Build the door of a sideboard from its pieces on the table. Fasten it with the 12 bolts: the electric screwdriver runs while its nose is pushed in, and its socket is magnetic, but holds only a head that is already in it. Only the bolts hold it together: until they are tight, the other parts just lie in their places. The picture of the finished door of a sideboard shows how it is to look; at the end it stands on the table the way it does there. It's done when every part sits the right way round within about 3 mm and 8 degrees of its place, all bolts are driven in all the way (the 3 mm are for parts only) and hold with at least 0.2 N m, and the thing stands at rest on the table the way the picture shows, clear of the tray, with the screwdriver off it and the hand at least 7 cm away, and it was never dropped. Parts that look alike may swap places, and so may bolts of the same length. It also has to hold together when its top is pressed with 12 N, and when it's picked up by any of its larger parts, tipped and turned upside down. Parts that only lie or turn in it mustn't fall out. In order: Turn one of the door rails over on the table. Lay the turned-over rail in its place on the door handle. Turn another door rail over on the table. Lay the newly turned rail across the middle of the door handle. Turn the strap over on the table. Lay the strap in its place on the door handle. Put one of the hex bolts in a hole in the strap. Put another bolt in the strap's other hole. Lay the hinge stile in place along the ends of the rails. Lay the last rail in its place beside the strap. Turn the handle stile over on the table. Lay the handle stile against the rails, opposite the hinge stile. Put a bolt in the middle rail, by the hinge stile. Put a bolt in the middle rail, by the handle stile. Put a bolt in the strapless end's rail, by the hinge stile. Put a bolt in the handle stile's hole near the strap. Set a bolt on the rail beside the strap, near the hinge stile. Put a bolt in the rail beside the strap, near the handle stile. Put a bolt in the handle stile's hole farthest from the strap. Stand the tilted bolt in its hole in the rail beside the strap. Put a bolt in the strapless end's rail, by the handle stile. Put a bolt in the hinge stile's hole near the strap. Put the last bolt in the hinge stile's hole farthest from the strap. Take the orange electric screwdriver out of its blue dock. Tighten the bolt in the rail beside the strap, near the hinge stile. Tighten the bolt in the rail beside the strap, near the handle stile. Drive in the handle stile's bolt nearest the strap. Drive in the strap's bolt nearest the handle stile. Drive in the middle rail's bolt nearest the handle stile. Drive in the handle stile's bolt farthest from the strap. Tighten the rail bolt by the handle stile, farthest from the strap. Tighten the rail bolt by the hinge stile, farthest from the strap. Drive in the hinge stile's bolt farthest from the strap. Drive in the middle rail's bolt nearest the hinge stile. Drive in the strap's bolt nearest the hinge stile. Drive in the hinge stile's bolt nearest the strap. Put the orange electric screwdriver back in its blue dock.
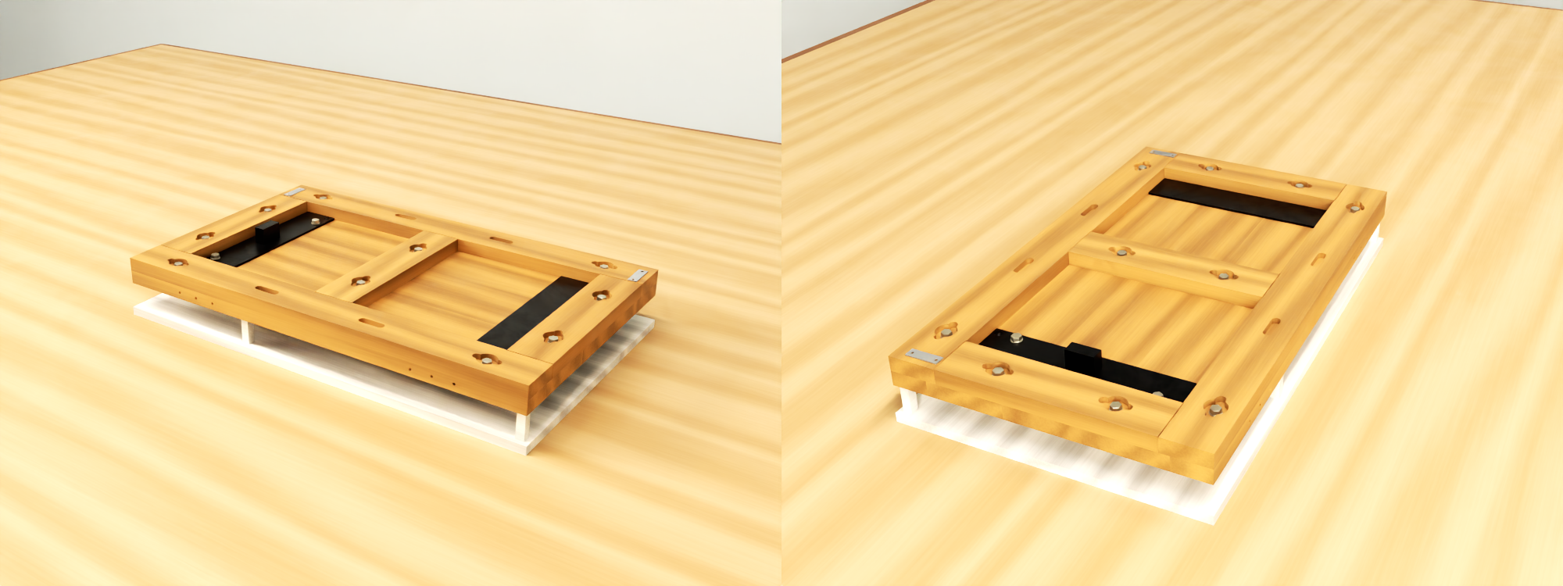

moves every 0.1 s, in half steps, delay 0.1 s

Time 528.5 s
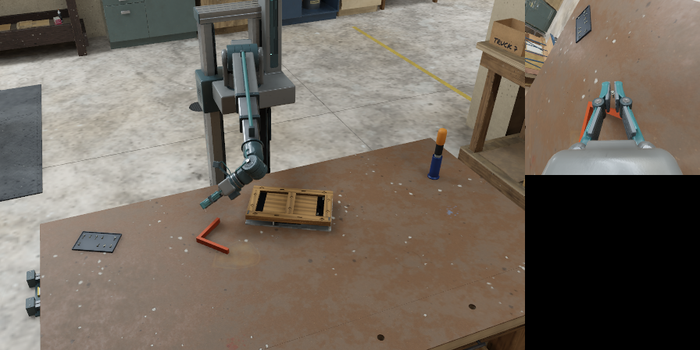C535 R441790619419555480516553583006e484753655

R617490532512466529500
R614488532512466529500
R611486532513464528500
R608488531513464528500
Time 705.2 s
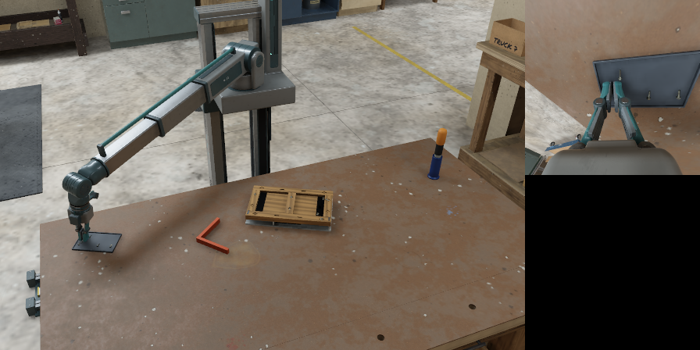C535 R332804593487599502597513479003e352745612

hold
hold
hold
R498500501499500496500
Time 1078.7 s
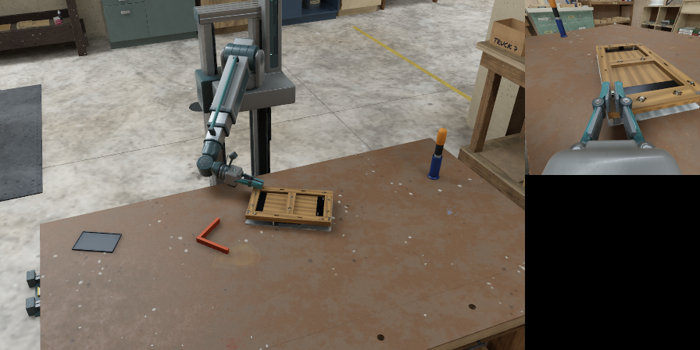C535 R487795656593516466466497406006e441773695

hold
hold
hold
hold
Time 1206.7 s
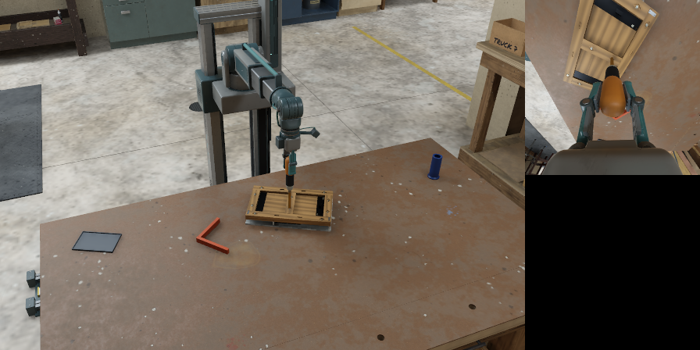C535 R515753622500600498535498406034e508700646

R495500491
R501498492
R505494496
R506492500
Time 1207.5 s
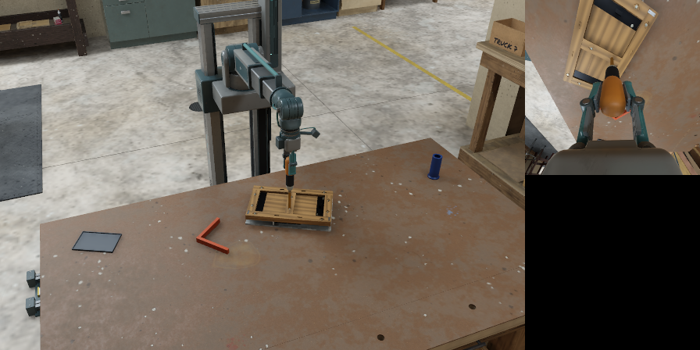C535 R515753621500600499535499406034e509700645

R498508501
R498508501
R498510501
R500512500
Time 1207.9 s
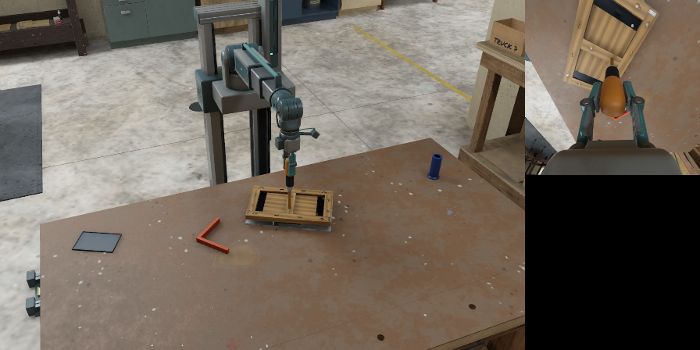C535 R515754621500600499535499406034e508700645

hold
hold
hold
R502508499
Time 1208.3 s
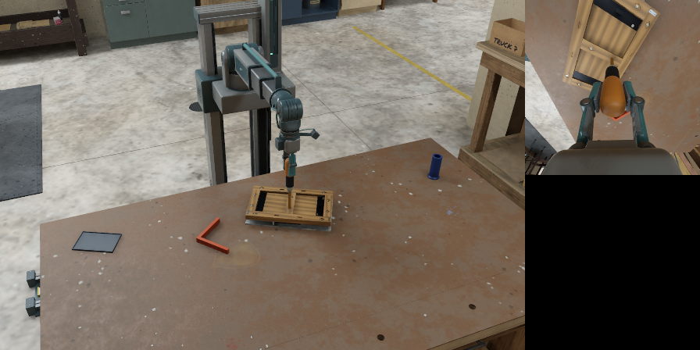C535 R515754621500600499535499406034e508701645

hold
R502510499
hold
R500508500
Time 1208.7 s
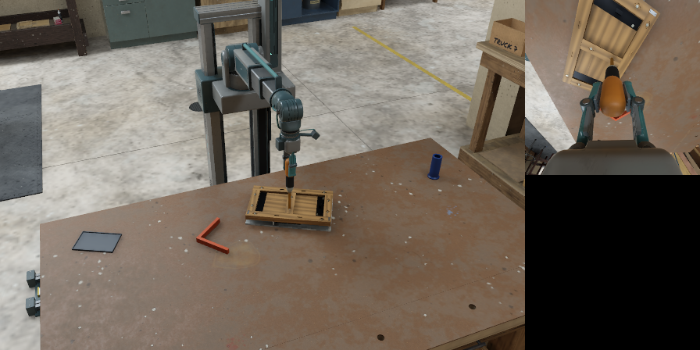C535 R515755621500600499535499406034e508701645

hold
hold
hold
hold
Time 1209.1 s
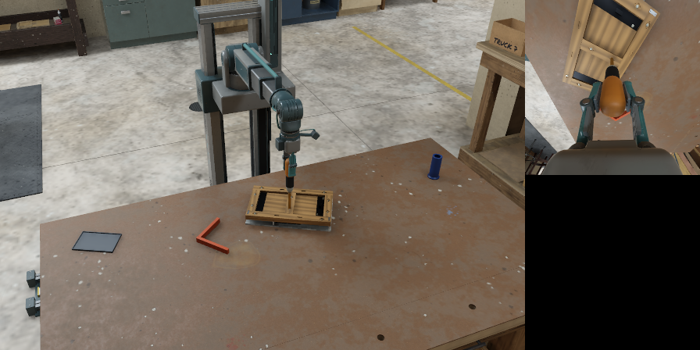C535 R515755621500600499535499406034e508701645

hold
hold
hold
hold
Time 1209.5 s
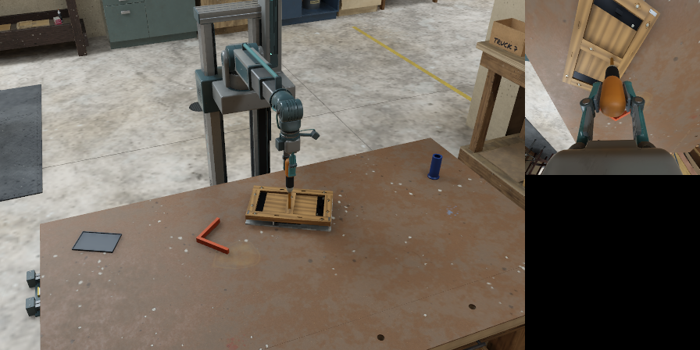C535 R515755621500600499535499406034e508701645

hold
R500508500
R500510500
hold
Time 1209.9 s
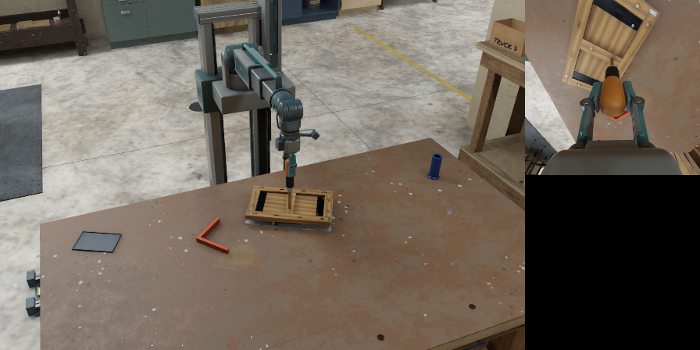C535 R515755621500600499535499406034e508701645

hold
hold
hold
hold
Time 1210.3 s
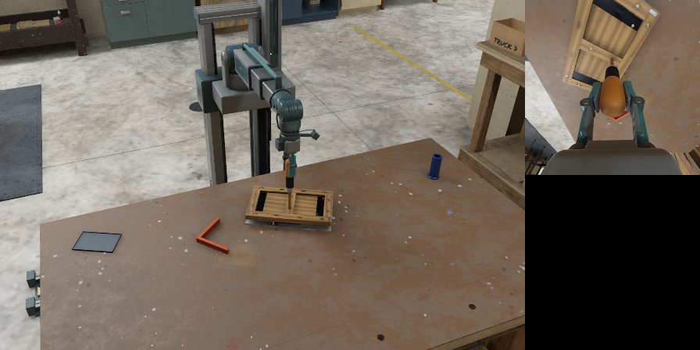C535 R515755621500600499535499406034e508702645

hold
hold
R498508501
hold
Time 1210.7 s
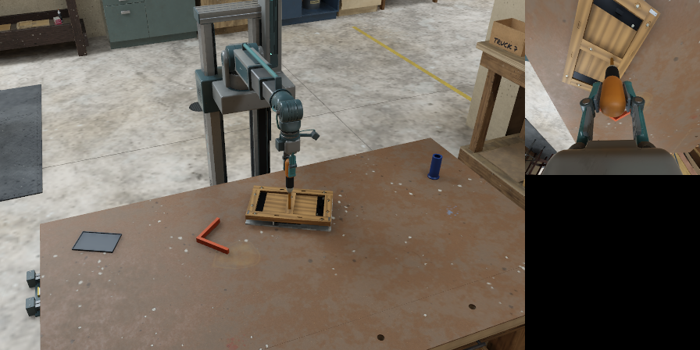C535 R515755621500600499535499406034e508702645

hold
R500508500
hold
hold
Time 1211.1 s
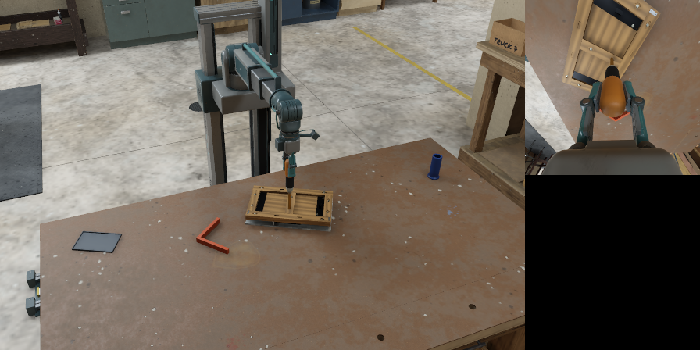C535 R515755621500600498535498406034e508702646

R500508500
hold
hold
R500508500
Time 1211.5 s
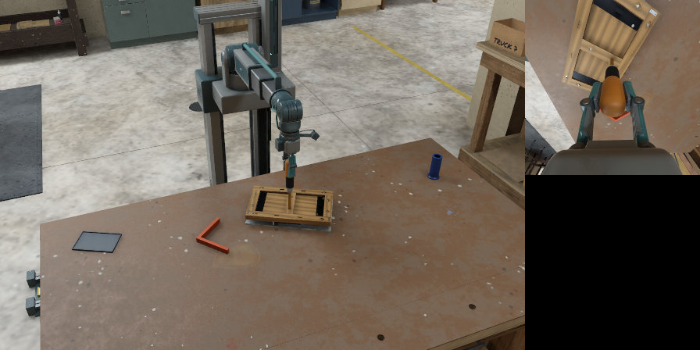C535 R515755621500600498535499406034e508702646

hold
R499508498
hold
R499508498
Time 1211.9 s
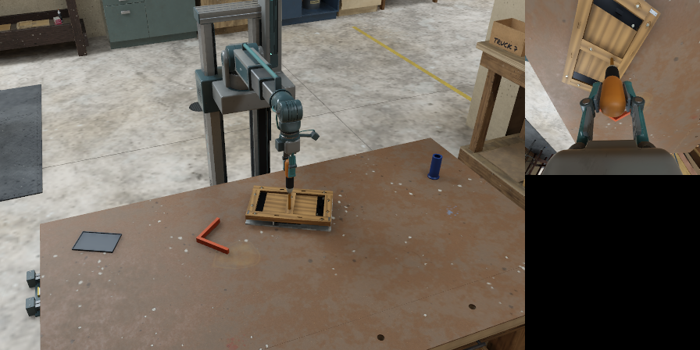C535 R515755621500600499535499406034e508702646

hold
hold
hold
hold
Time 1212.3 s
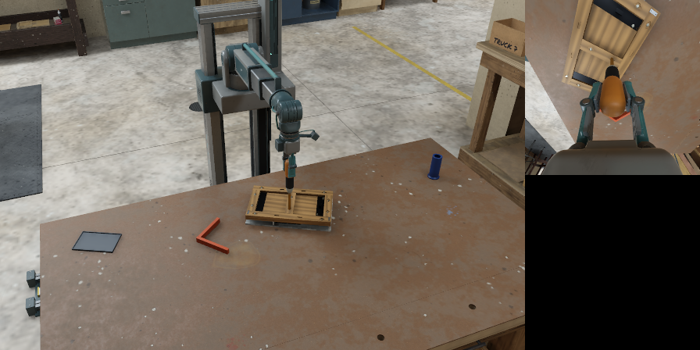C535 R515756621500600499535499406034e508702645

hold
hold
hold
hold
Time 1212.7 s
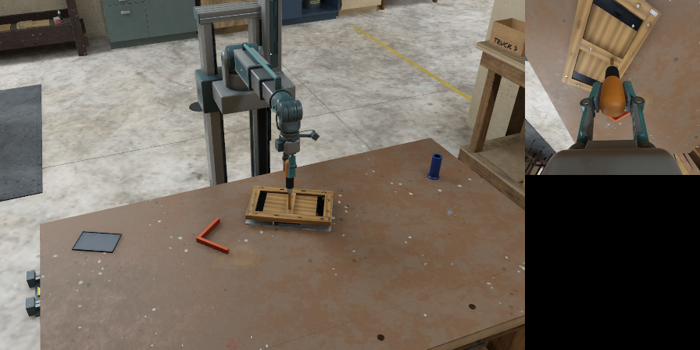C535 R515756621500600499535499406034e508702645

hold
hold
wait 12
R500494500
R499468498
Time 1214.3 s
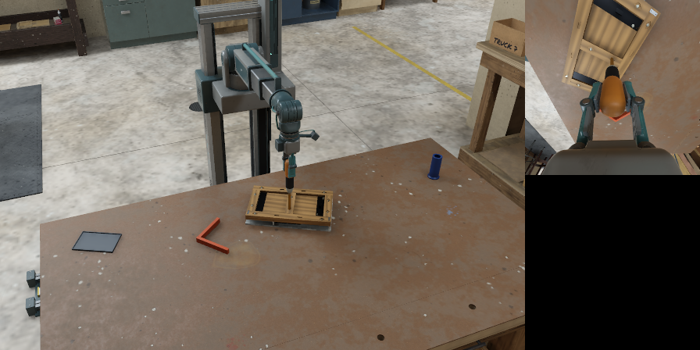C535 R515756621500600499535499406034e508702645

R493456498
R485460497
R466478497
R447494490
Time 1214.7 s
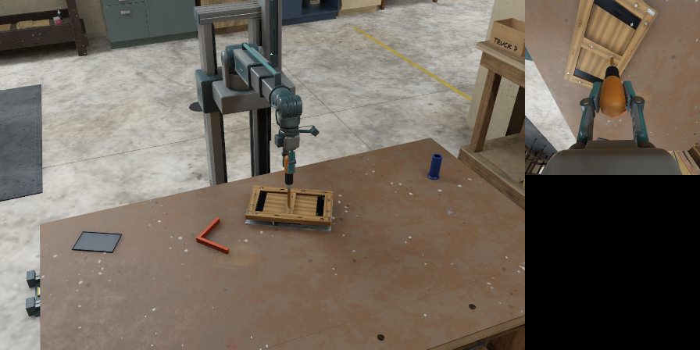C535 R514750621500600499535499406034e507697645

R425498483
R404498479
R395498479
R394500480500500503500
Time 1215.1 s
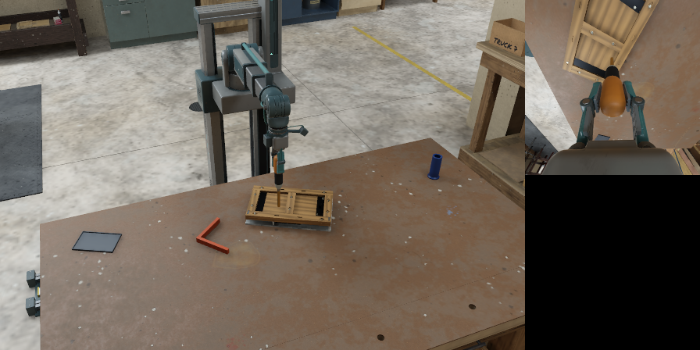C535 R503750619500600499535499406034e498697643

R406500482
R426500484
R450500487
R474498494
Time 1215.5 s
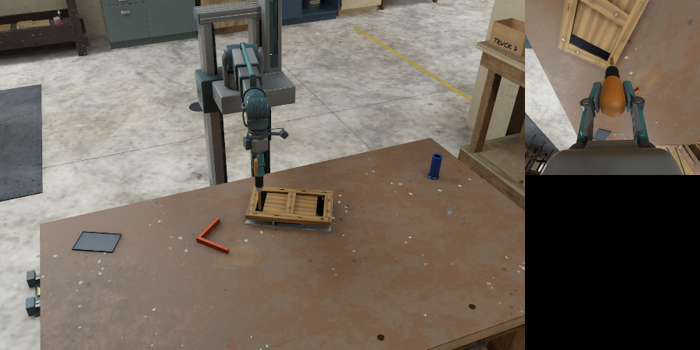C535 R486750615499600499535499406034e484697640

R490498498
hold
hold
hold
hold
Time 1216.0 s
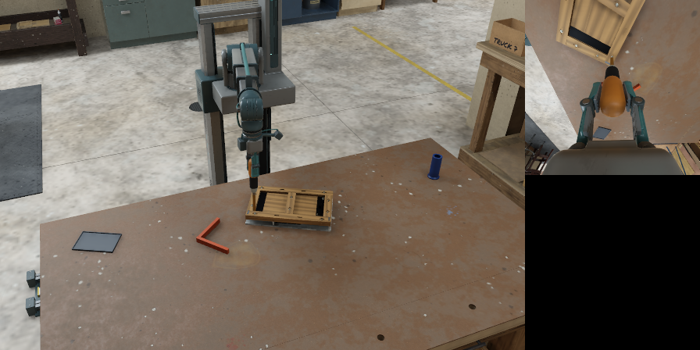C535 R483750614499600499535499406034e482697639

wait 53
R500500500
R502506499502500499500
R502510499
R500510500
R498508501
R498506501
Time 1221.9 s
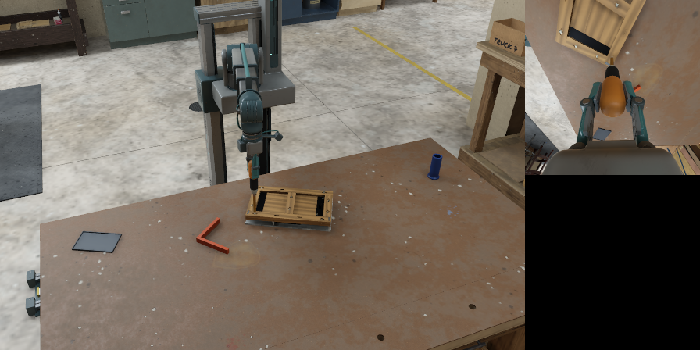C535 R483752614499600500535500406034e481699639

R498506501
R500508500
R501510502
R501510502
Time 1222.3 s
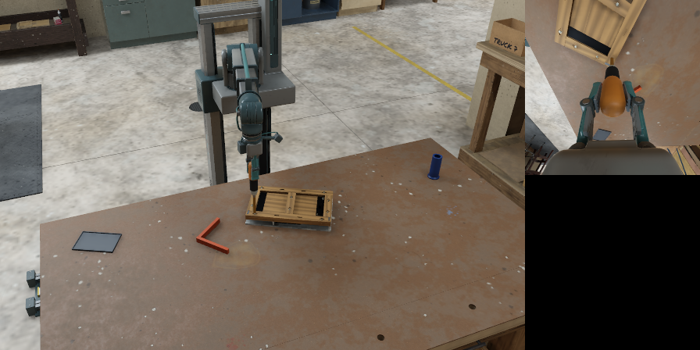C535 R483753614499600500535500406034e481700639

R502514499
R502514499
R502514499
hold
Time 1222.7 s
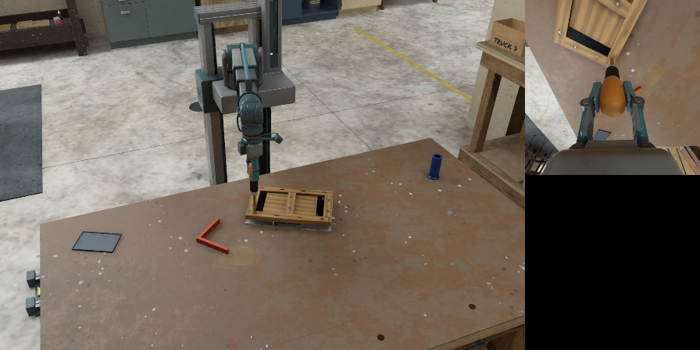C535 R483754614500600500535500406034e481700639

hold
R501512502500500500500
hold
hold
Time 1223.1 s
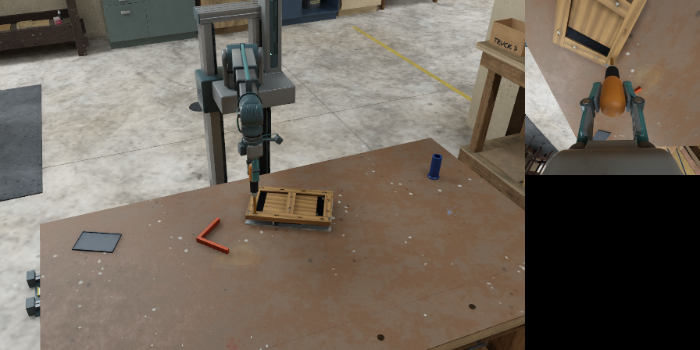C535 R483755614499600499535500406034e482701639

hold
hold
R500508500
R500508497
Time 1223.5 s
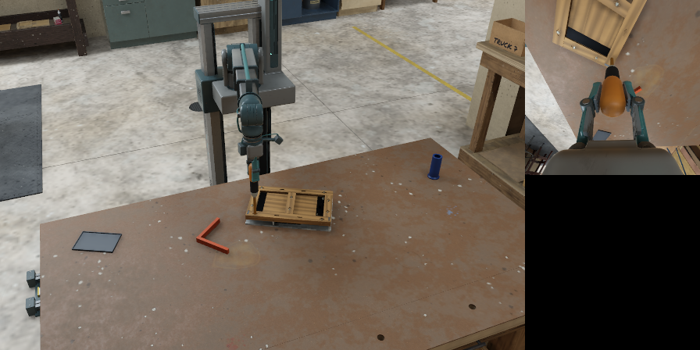C535 R483755615499600499535499406034e482701639

R500510497
hold
hold
hold
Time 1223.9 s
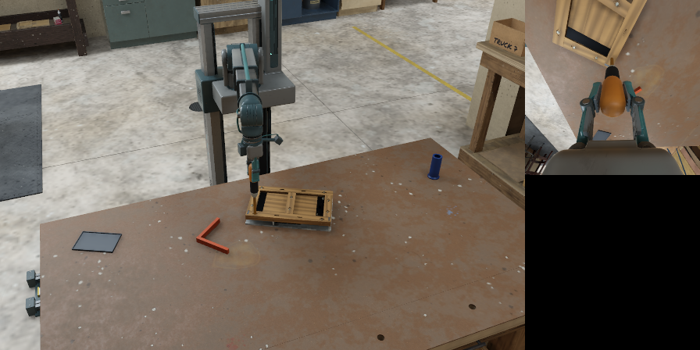C535 R483755614499600499535499406034e481701639

hold
R500508500
R499508498
hold
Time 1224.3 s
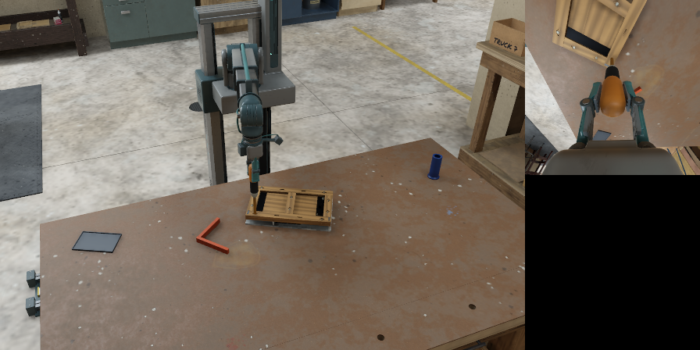C535 R483755614500600499535499406034e481701639

hold
hold
R502506499
hold
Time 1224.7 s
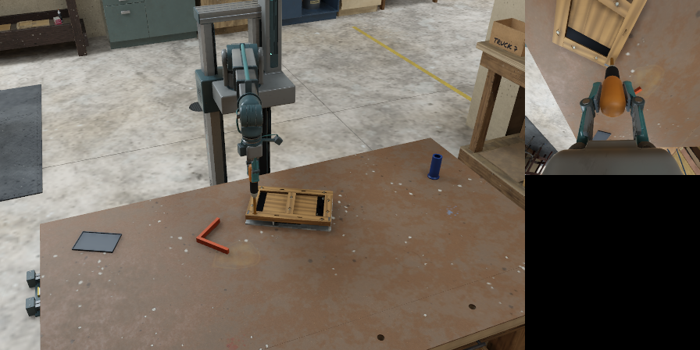C535 R483755614500600499535499406034e481701639

R503506500
R501508502
hold
R500510500
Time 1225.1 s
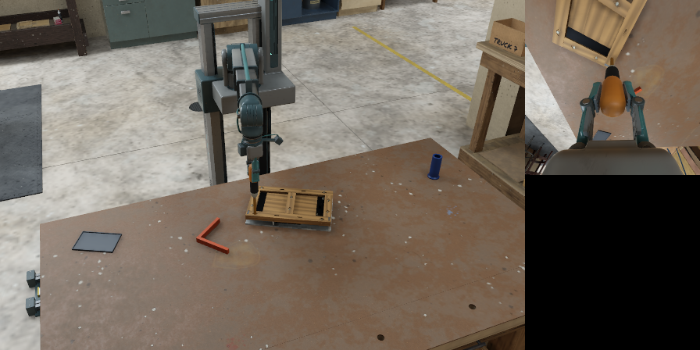C535 R483755614499600499535499406034e482701639

hold
hold
R500510497
hold
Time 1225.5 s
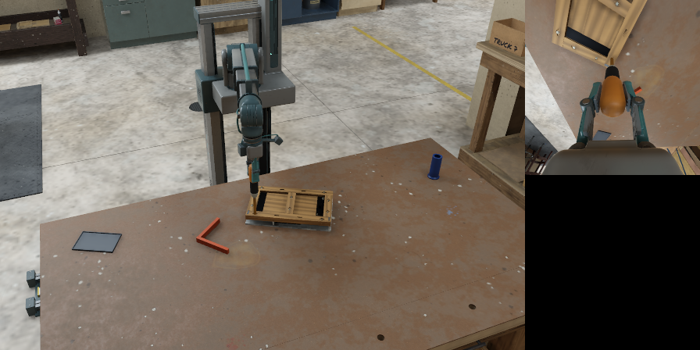C535 R483755614500600499535499406034e481702639

hold
hold
hold
hold
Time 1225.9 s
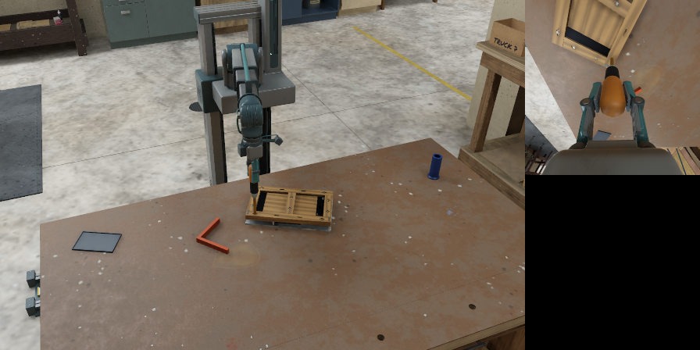C535 R483755614500600499535499406034e481702639

hold
R500510500
hold
R499510498
